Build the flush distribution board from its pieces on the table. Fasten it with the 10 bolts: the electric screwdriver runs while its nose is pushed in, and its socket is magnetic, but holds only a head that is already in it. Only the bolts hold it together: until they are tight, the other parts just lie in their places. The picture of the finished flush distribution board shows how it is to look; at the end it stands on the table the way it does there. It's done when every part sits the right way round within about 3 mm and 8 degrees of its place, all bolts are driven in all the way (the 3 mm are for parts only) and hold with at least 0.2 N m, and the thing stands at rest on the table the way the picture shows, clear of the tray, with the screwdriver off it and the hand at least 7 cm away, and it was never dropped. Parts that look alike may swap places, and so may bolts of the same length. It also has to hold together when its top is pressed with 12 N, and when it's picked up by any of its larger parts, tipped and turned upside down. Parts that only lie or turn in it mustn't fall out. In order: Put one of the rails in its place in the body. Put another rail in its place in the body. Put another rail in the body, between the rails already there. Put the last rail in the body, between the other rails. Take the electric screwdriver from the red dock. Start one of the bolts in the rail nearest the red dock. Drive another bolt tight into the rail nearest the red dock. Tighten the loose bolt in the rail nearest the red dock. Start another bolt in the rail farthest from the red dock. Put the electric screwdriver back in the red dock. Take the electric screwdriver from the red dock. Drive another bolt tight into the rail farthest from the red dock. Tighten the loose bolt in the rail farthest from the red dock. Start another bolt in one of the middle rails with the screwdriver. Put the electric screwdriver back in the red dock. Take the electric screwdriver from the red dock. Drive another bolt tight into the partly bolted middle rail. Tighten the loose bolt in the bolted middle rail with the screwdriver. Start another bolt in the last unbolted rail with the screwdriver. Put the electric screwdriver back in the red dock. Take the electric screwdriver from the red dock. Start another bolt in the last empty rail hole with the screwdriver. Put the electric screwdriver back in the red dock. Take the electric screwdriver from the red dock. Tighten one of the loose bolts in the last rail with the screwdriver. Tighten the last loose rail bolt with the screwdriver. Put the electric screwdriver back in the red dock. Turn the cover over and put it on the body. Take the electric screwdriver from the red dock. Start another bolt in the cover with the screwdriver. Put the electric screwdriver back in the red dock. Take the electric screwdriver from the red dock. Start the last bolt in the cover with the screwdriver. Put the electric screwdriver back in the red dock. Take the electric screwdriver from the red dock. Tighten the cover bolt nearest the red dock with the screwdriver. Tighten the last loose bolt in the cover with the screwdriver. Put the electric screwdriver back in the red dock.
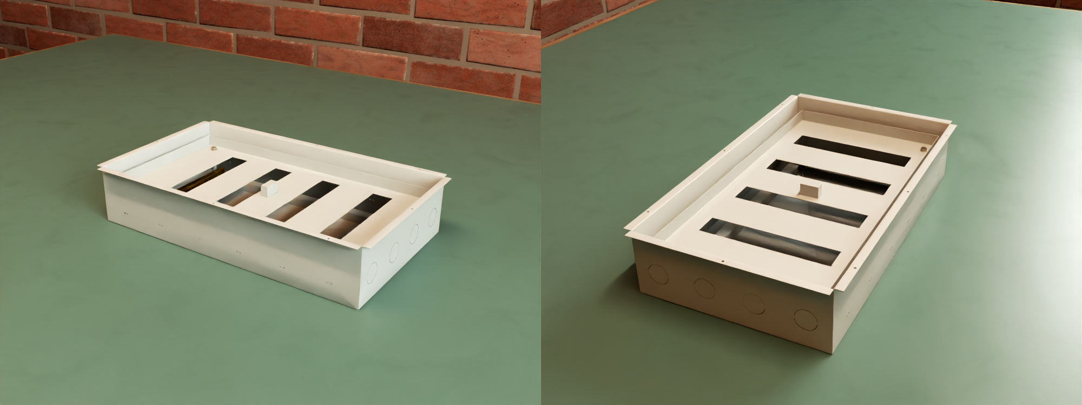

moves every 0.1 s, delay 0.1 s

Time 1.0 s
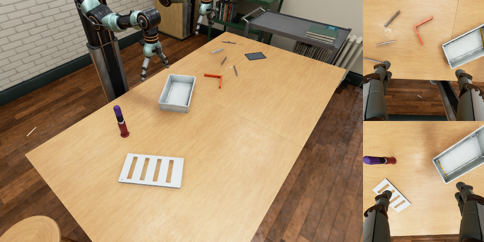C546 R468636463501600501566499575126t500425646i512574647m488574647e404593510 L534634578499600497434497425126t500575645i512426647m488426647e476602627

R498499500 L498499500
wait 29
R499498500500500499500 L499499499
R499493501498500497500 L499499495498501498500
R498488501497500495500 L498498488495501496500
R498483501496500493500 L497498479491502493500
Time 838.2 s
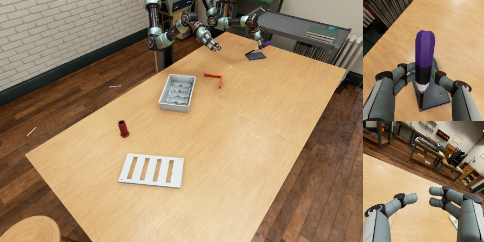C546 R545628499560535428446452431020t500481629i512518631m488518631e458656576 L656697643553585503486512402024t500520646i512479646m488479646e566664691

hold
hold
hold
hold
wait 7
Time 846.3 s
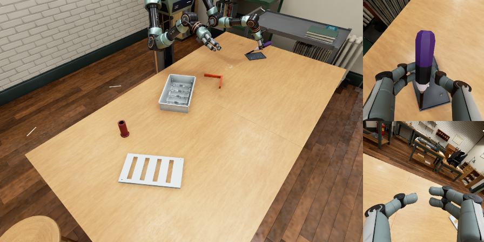C546 R545628499560535428446452431020t500481629i512518631m488518631e458656576 L656697643550587504485512402024t500520646i512479646m488479646e568663691

L503504501497502507500
L503504502494504508500
L503503502491507508500
L502502503488507507500
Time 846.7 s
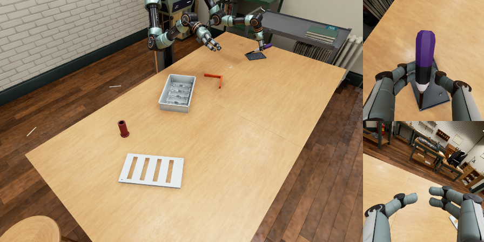C546 R545628499560535428446452431020t500481629i512518631m488518631e458656576 L658700642540592496480505402024t500520646i512479646m488479646e573660692

L500500503487507505500
L500498503487507504500
L500498503487507504500
L500498503486508503500
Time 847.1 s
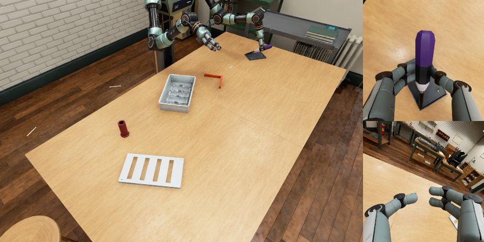C546 R545628499560535428446452431020t500481629i512518631m488518631e458656576 L658700643531592475470485406024t500520646i512479646m488479646e577661702

L500498503487508503500
L500498504487507503500
L500498503487507503500
L500498503486507503500
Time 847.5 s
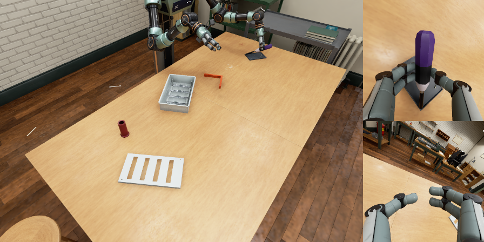C546 R545628499560535428446452431020t500481629i512518631m488518631e458656576 L658700643523586454461465415024t500520646i512479646m488479646e579662712

L500499503487507503500
L500499503487507503500
L500499502487507503500
L500499503487507503500
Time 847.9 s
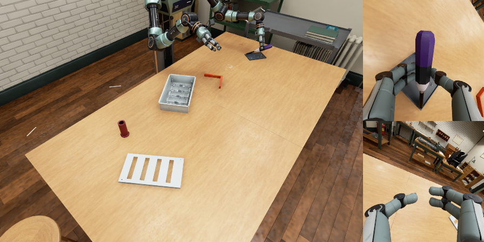C546 R545628499560535428446452431020t500481629i512518631m488518631e458656576 L659700644513576437455448428024t500520646i512479646m488479646e582660720

L500499503486507503500
L500499502486507503500
L500499502487507503500
L500499502488507502500
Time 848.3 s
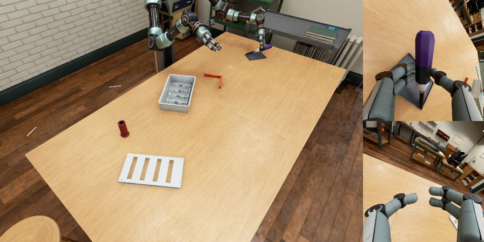C546 R545628499560535428446452431020t500481629i512518631m488518631e458656576 L659701644502562422451432445024t500520646i512479646m488479646e585658723

L499499501489506502500
L499498501492505502500
L499498501496502501500
hold
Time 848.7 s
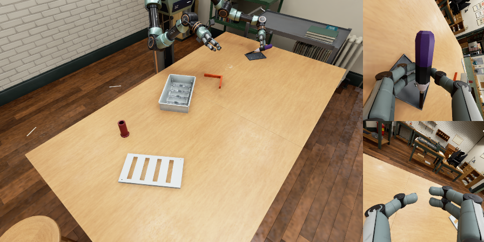C546 R545628499560535428446452431020t500481629i512518631m488518631e458656576 L659701644494550414449424460024t500520646i512479646m488479646e589654721

L498498501
hold
hold
hold
hold
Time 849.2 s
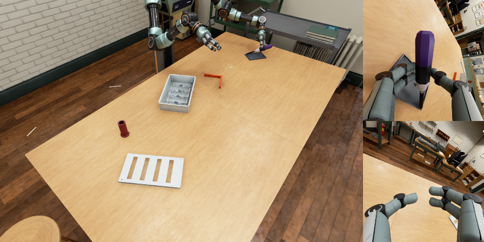C546 R545628499560535428446452431020t500481629i512518631m488518631e458656576 L659701644494550414449424460024t500520646i512479646m488479646e589654721

hold
hold
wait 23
Li500518493
hold
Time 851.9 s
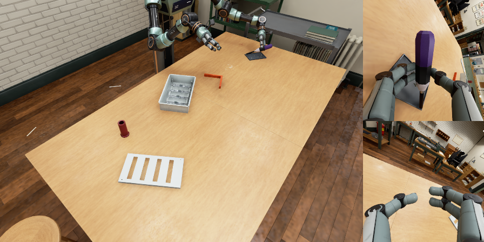C546 R545628499560535428446452431020t500481629i512518631m488518631e458656576 L659701644494550414449424460024t500520646i512479646m488479646e589654721

hold
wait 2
L500497500
L501496499
L503495498
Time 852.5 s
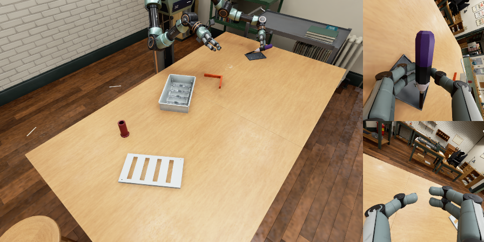C546 R545628499560535428446452431020t500481629i512518631m488518631e458656576 L660700644494550414449424460024t500520646i512479646m488479646e589654721

L505495497
L508493495
L511492494499500499500
L510492495
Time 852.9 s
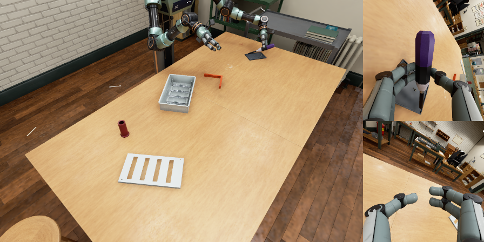C546 R545628499560535428446452431020t500481629i512518631m488518631e458656576 L663699642494550413449424460024t500520646i512479646m488479646e592650717

L506494497
L502496499
hold
hold
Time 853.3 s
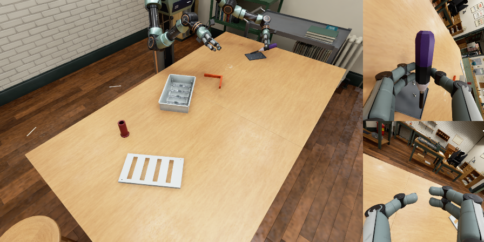C546 R545628499560535428446452431020t500481629i512518631m488518631e458656576 L666698641494549413448424460024t500520646i512479646m488479646e595645713

hold
hold
hold
hold
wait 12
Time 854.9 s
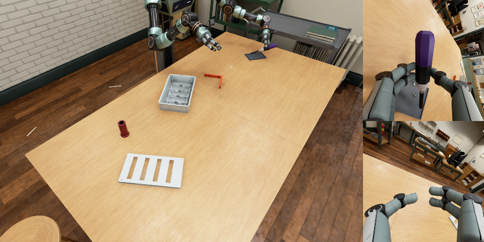C546 R545628499560535428446452431020t500481629i512518631m488518631e458656576 L666698641494549413449424460024t500520646i512479646m488479646e595645713

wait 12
Lm500518493
hold
hold
hold
Lm500519493
hold
hold
hold
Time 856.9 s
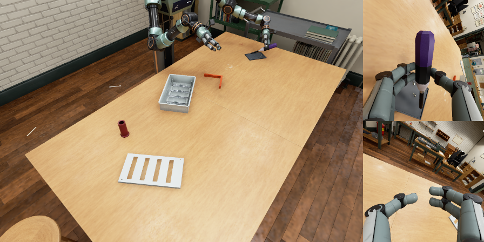C546 R545628499560535428446452431020t500481629i512518631m488518631e458656576 L666698641494549413449424460024t500520646i512479646m488479646e595645713

hold
hold
hold
hold
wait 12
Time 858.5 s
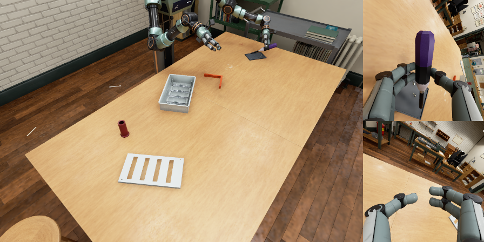C546 R545628499560535428446452431020t500481629i512518631m488518631e458656576 L666698641494549413449424460024t500520646i512479646m488479646e595645713

hold
hold
hold
hold
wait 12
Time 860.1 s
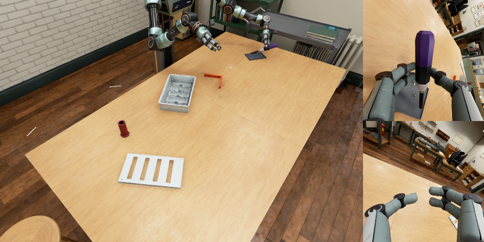C546 R545628499560535428446452431020t500481629i512518631m488518631e458656576 L666698641494549413449424460024t500520646i512479646m488479646e595645713

hold
hold
hold
hold
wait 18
